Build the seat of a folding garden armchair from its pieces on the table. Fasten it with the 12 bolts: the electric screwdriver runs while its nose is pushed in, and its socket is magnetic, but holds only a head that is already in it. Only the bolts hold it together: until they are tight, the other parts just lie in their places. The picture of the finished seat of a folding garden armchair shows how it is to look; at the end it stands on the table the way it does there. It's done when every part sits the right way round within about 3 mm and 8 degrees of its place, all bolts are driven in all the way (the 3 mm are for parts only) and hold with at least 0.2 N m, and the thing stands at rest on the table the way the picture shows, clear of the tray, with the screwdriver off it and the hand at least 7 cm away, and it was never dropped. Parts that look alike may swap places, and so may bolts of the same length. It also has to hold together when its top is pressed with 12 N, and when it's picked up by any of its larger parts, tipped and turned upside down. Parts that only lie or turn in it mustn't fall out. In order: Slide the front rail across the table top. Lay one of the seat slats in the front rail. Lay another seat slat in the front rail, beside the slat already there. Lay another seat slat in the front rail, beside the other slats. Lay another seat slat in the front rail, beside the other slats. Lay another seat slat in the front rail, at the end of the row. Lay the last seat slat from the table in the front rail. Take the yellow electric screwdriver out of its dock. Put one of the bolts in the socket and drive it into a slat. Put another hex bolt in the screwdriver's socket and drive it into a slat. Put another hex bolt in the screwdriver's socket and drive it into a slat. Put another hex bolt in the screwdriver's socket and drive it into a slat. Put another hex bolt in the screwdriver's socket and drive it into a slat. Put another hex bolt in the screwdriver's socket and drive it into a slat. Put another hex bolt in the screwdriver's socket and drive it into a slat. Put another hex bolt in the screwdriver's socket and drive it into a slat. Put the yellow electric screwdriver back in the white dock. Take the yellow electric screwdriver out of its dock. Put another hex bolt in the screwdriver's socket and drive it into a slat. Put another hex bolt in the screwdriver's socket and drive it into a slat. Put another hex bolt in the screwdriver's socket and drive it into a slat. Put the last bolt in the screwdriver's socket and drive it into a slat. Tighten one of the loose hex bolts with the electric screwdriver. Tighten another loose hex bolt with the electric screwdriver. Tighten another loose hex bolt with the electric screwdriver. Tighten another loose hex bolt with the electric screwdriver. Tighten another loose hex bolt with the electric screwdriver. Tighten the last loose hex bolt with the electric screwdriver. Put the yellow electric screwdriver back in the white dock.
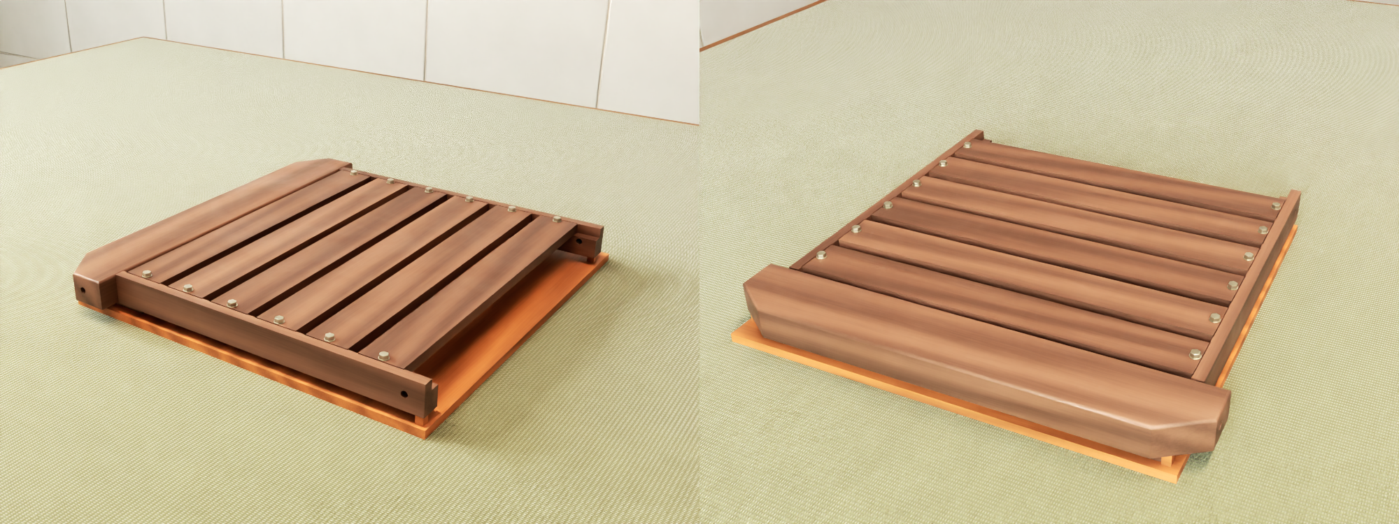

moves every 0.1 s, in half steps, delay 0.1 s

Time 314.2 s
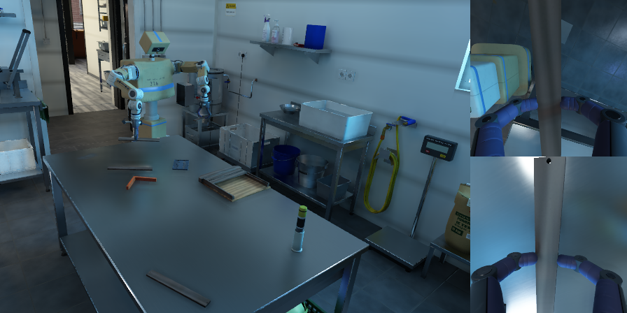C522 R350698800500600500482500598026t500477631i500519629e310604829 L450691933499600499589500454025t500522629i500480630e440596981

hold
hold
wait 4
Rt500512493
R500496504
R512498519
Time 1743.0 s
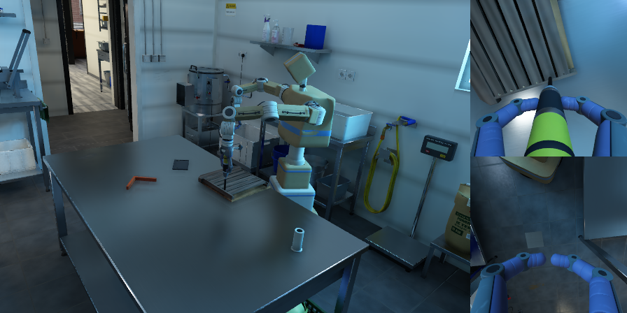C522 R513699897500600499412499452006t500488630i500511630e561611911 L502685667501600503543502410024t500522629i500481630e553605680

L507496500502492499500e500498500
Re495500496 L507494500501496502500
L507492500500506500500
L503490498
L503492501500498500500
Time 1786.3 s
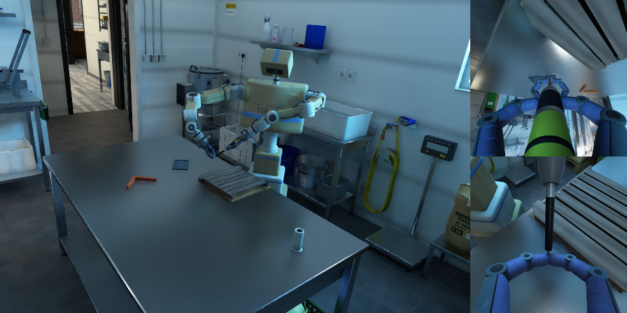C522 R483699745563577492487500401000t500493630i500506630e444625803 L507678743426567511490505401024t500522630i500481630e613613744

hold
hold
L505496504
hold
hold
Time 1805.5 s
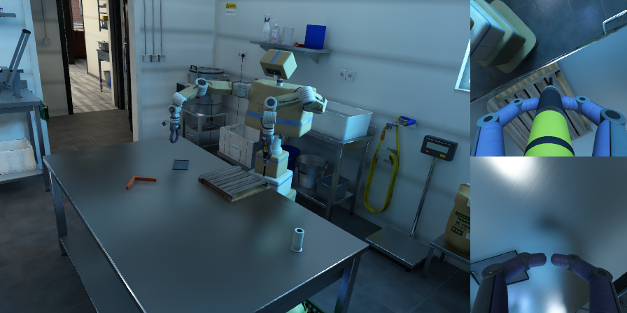C522 R413699801500600500528500596005t500489630i500511631e452608835 L557677703502600503524503403024t500522630i500481630e604590721

hold
hold
hold
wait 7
L504498502
L504504502
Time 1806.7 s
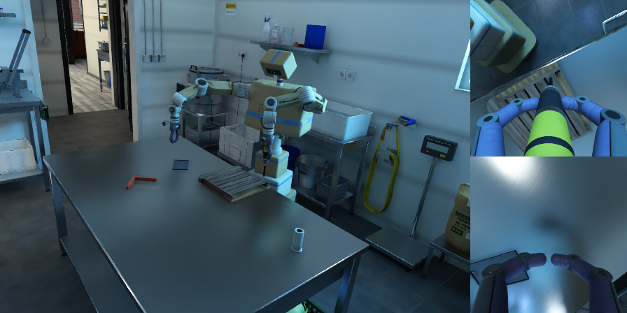C522 R413699801500600500528500596005t500489630i500511631e452608835 L557677703502600503524503403024t500522630i500481630e604590721

L503508505
L505510504
L504508502
L503506501
L504504502
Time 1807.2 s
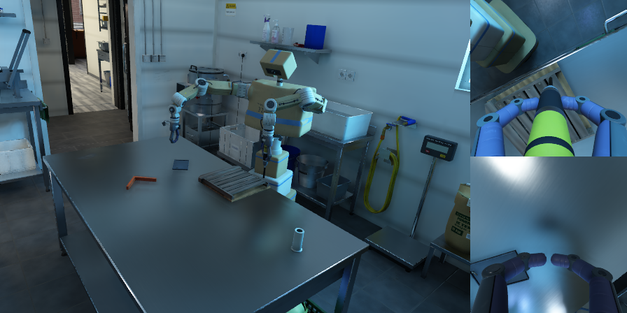C522 R413699801500600500528499596005t500489630i500511631e452608835 L557680703502600503524503403024t500522630i500481630e604592721

L504502502
L504502502
hold
hold
L503496501
L502496499
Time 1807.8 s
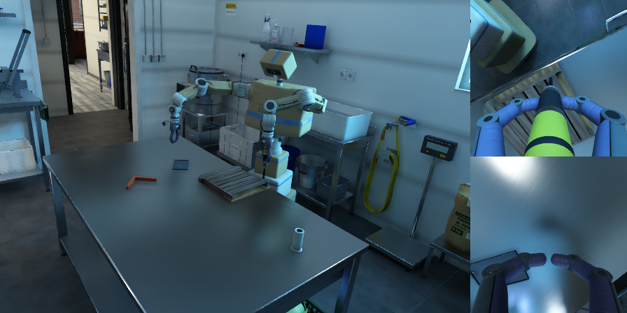C522 R413699801500600500528500596005t500489630i500511631e452608835 L557681703502600503524503403024t500522630i500481630e604593720

L504496500
L507496503
L506496506
L503496505
L501496502
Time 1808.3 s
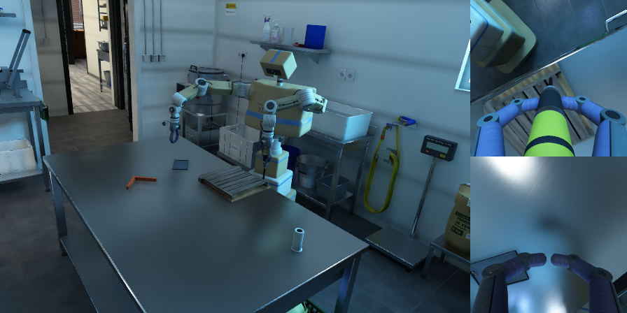C522 R413699801500600500528499596005t500489630i500511631e452608835 L557681703502600503524503403024t500522630i500481630e604593720

L500496500
L504496500
hold
hold
L505496504
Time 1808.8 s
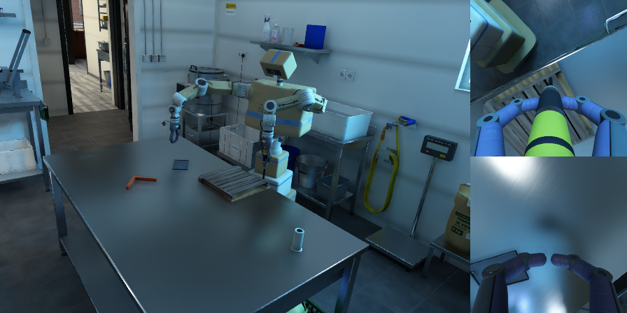C522 R413699801500600500528499596005t500489630i500511631e452608835 L557681703502600503524503403024t500522630i500481630e604593720

L504498502
hold
hold
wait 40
L504498502
L504502502
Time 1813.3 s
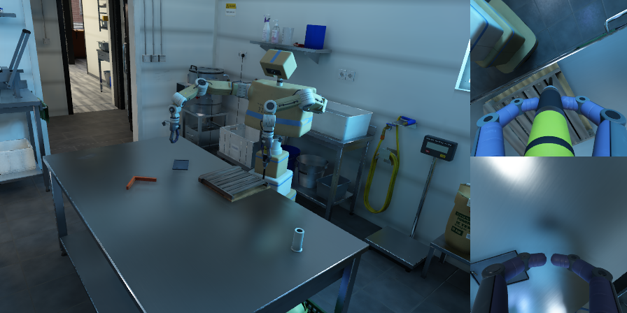C522 R413699801500600500528500596005t500489630i500511631e452608835 L557681703502600503524503403024t500522630i500481630e604593720

L504504502
hold
L504498502
hold
L504498502
L506500501
hold
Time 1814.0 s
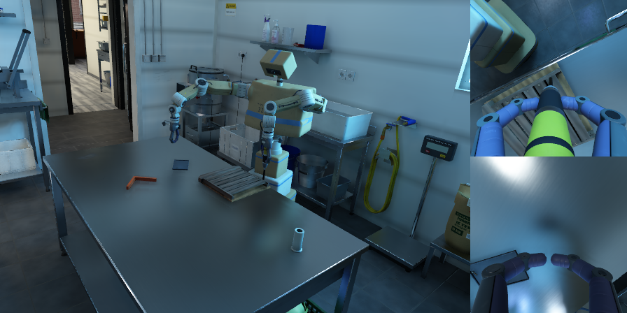C522 R413699801500600500528500596005t500489630i500511631e452608835 L557683703502600503524503403024t500522630i500481630e604594720

hold
L504494500
hold
hold
hold
L502498503
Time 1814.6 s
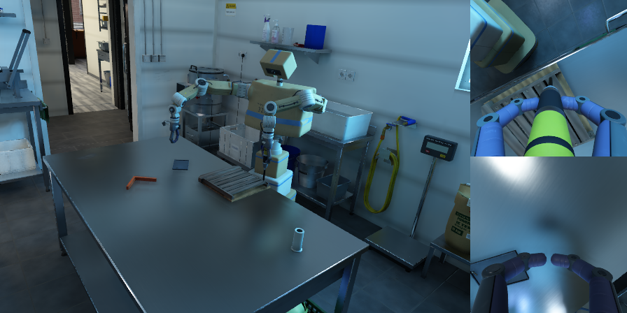C522 R413699801500600500528500596005t500489630i500511631e452608835 L557683703502600503524503403024t500522630i500481630e604594720

hold
L502498503
L502498503
hold
L503498505
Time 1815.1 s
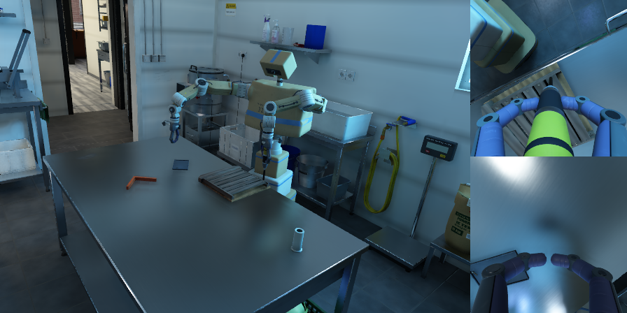C522 R413699801500600500528500596005t500489630i500511631e452608835 L557683703502600503524503403024t500522630i500481630e604594720

hold
hold
hold
L504498500
hold
hold
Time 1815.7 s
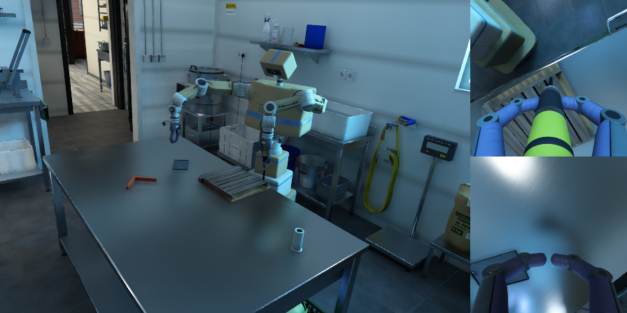C522 R413699801500600500528500596005t500489630i500511631e452608835 L557683703502600503524503403024t500522630i500481630e604594720

hold
hold
L504498502
hold
hold
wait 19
